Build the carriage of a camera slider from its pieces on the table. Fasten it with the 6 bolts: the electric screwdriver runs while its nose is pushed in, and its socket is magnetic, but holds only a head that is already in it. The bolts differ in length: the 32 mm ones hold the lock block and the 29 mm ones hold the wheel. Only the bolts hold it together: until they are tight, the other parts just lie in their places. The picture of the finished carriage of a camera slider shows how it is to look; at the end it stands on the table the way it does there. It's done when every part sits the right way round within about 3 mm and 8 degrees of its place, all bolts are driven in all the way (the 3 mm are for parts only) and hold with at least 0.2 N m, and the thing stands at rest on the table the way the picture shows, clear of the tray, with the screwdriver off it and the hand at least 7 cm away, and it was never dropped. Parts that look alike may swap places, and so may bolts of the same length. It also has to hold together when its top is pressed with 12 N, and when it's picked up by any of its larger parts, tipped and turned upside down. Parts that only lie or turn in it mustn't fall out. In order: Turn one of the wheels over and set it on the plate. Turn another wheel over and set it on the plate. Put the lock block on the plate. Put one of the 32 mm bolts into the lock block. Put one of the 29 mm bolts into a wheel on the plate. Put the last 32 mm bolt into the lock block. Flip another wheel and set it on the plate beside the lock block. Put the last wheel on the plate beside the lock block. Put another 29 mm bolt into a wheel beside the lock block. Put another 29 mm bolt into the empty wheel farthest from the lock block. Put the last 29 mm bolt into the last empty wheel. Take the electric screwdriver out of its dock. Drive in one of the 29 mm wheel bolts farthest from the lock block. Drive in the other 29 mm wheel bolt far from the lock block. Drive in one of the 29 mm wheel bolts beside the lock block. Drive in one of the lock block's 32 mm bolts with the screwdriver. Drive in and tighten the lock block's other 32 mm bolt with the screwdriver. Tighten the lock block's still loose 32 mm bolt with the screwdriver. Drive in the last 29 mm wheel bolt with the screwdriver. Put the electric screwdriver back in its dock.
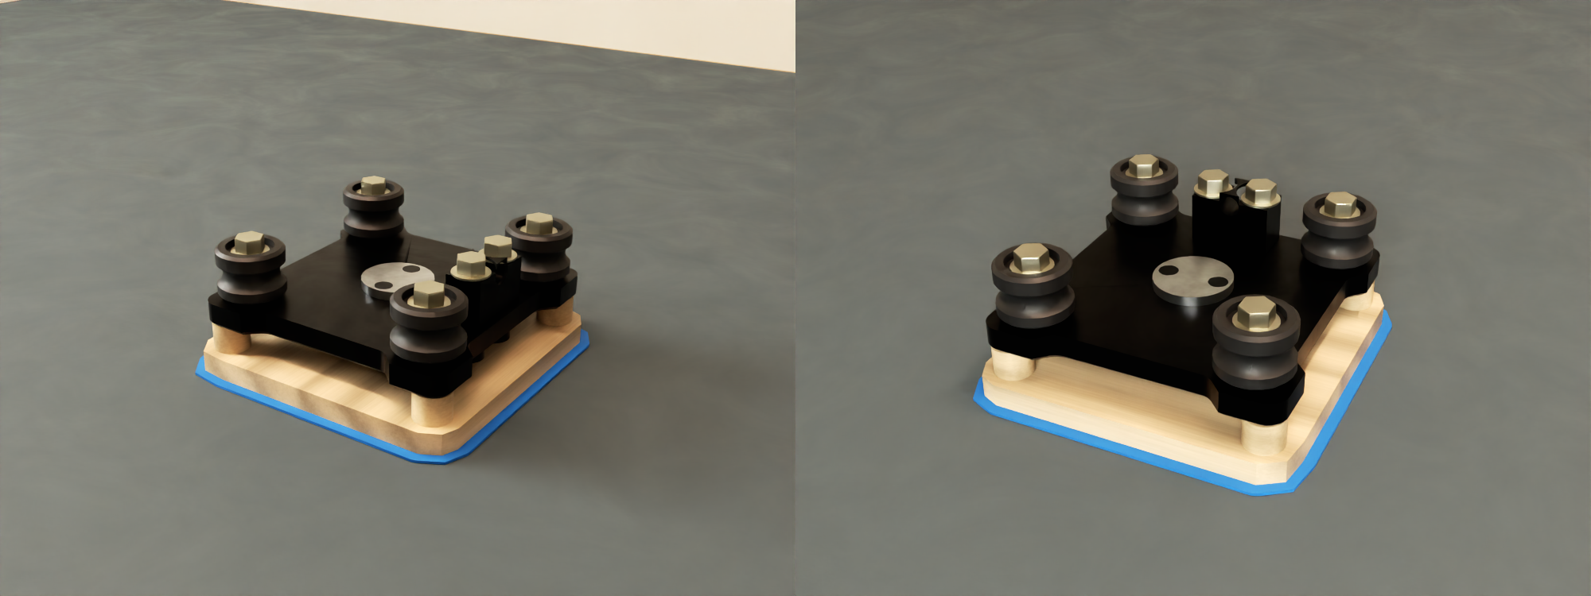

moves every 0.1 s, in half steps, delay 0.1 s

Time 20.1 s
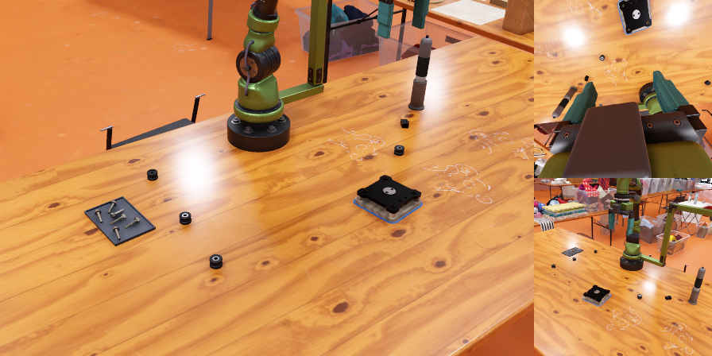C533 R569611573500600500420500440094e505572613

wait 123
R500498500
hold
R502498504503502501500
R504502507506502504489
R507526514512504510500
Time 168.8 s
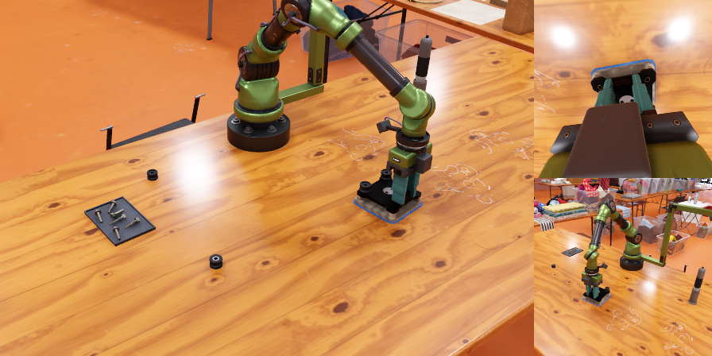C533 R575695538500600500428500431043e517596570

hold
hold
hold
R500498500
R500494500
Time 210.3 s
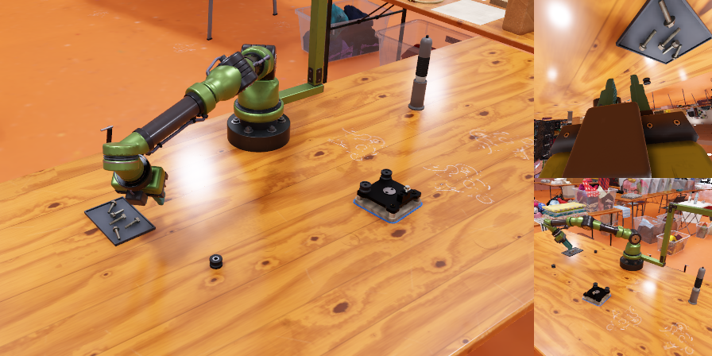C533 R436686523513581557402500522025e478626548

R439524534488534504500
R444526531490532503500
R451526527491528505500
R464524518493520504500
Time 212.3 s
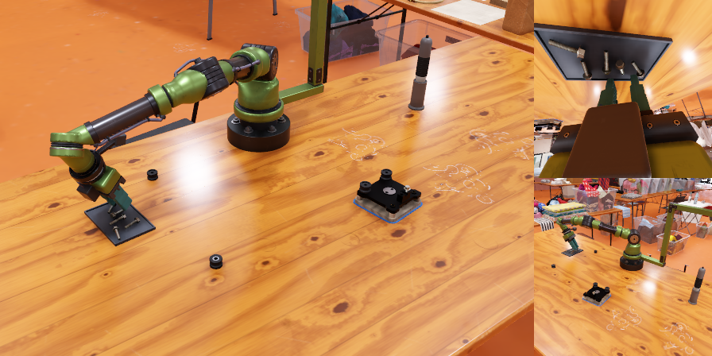C533 R419696532526587542415500552025e468630550

R501506502
R501508502
R501510502
R500510500
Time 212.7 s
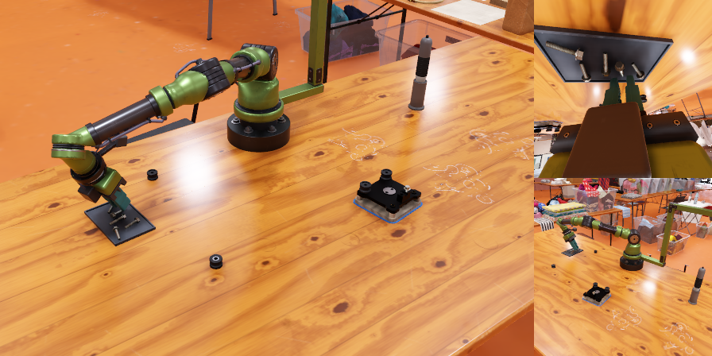C533 R419698532526587542415500552013e468630550

R500510500
R500508500
R500508500
R500510500
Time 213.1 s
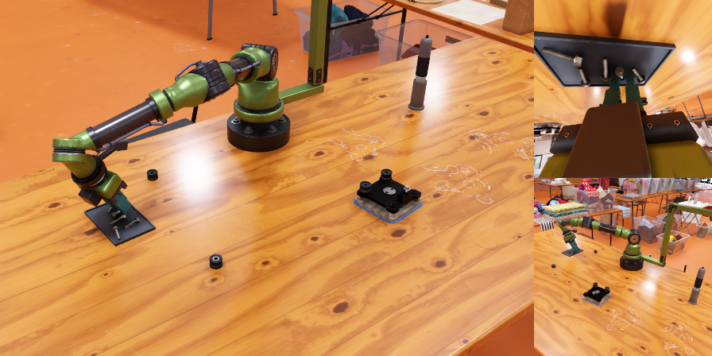C533 R419700532526587542415500552013e468631549

R500510500
R500500500
hold
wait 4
R500500500500500500487
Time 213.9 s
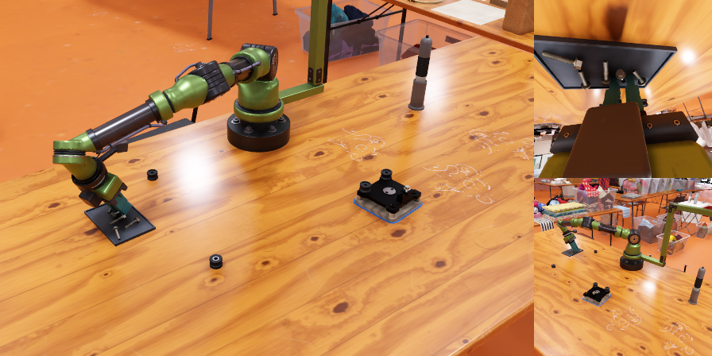C533 R419700532526587542415500552013e468632549

hold
hold
hold
hold
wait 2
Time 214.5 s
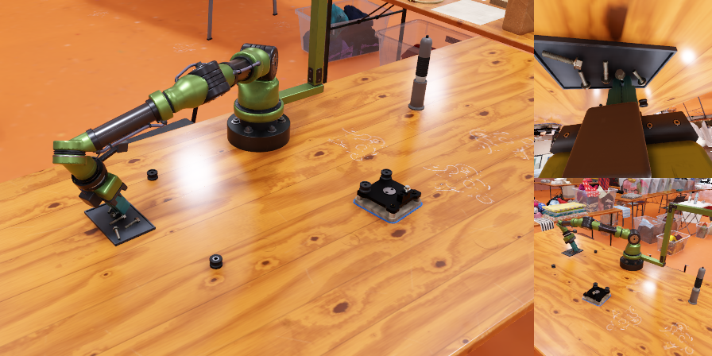C533 R419700532526587542415500552005e468632549

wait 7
R500496500
R500488500
R500482500500496500500
R499482503500488500500
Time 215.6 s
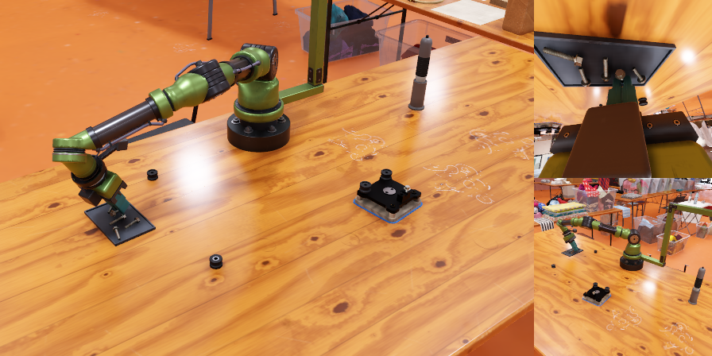C533 R419698533525587543414500551005e468630550

R499484503500480500500
R496490502500472500500
R496496502500466500500
R496500502502464499500
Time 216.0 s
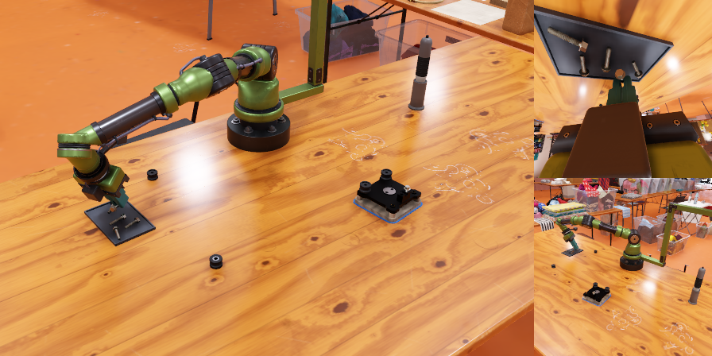C533 R418696533516587547406500533005e471627549

R496500502501464502500
R496500502500464500500
R497500499500462500500e531492495
R496500500500462500500
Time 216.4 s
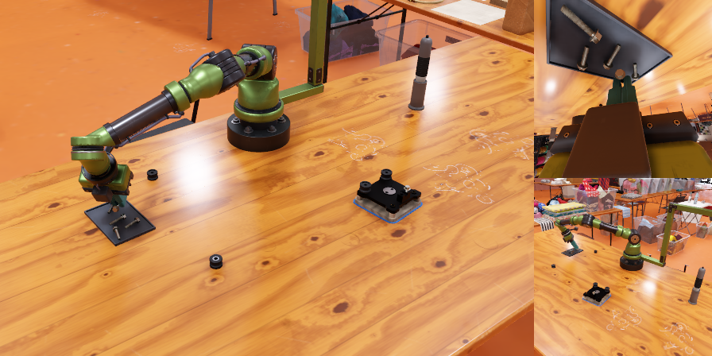C533 R418696533502587550400500505005e477625549

R496500502500464500500
R496500502500464500500
R497500499501464502500
R496500500501464502500
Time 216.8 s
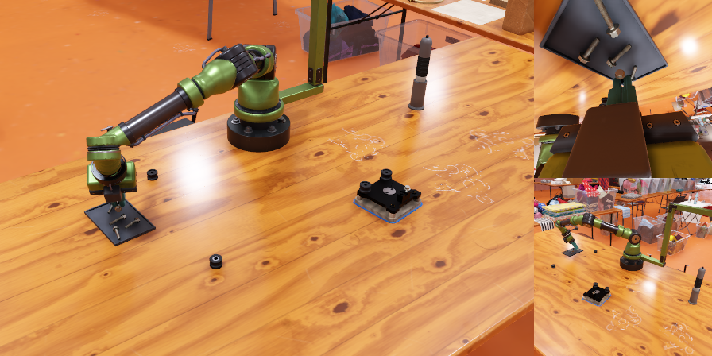C533 R417696533488587548403499477005e484621549

R496498500500462500500
R497498499500462500500
R496500497500464500500
R496500497502464499500e525484505
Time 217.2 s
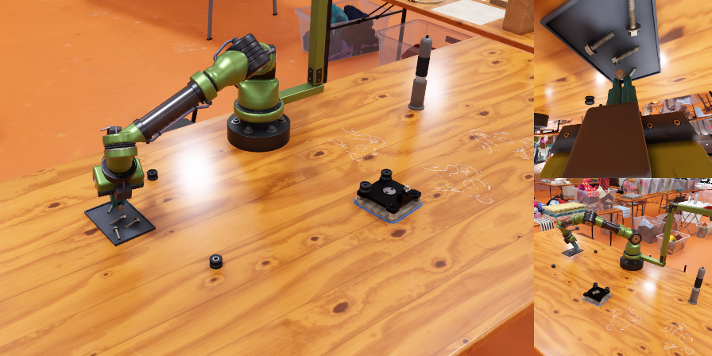C533 R416696533475587543413499451005e489617550

R496500497500464500500
R499500498500464500500
R499500498500462500500
R496500497500462500500
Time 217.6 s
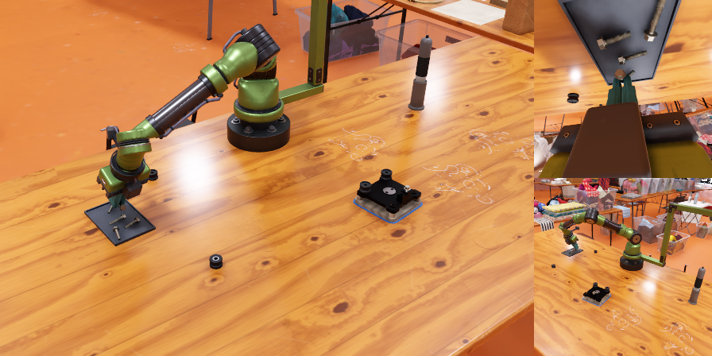C533 R415696533462587533433499426005e494612553

R498498496500464500500
R498498496500464500500
R498500496500464500500
R499500498500464500500
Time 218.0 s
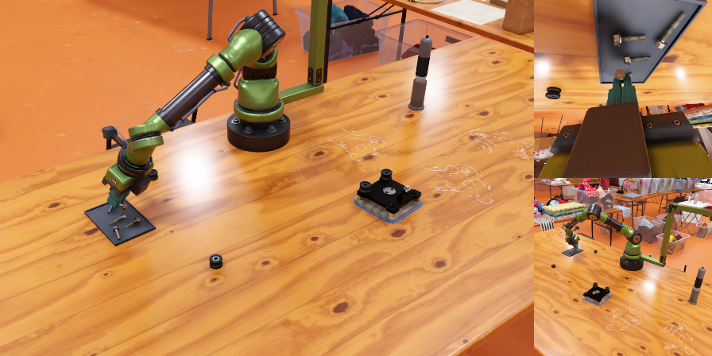C533 R415696532456587523453499412005e496606556

R501500497500464500500e506476517
R500500496500464500500
R498500496500462500500
R498500496500462500500
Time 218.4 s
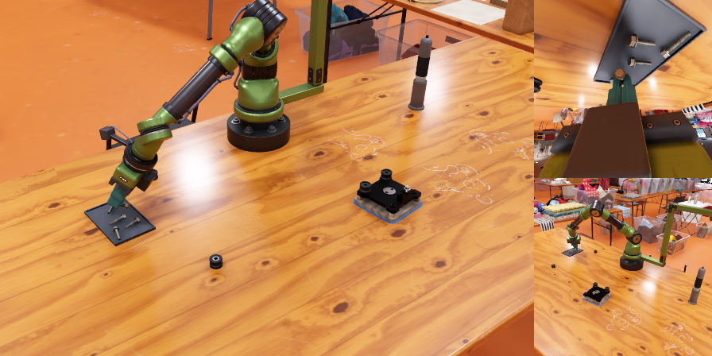C533 R415696531450587508484499401005e496600561

R500500496500464500500
R503500496500464500500
R501498497500464500500
R500498496500464500500
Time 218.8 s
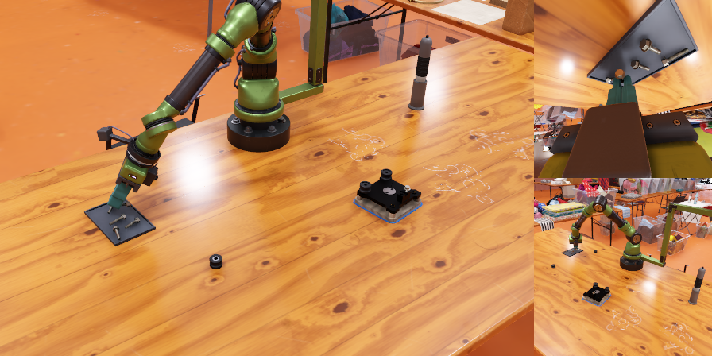C533 R415696530450586496508500400005e492594566

R501500497500464500500
R503500496500464500500
R503500496500464500500
R503504496500468500500
